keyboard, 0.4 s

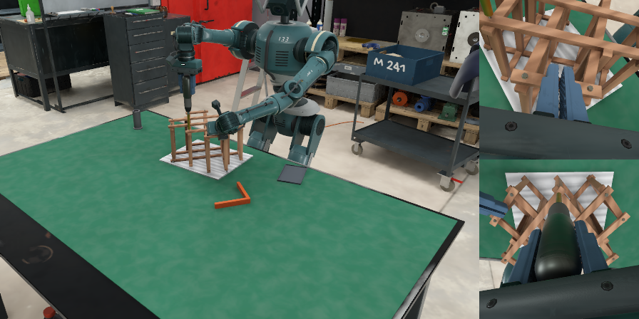R -197 482 1568, 0 100 0, -93 0 36, 34. L -86 635 1522, -25 52 82, 96 1 28, 4. Base. Camera 821, 0 44 90, 100 -1 0

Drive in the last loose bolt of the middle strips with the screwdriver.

R> a1 x34 L> z3
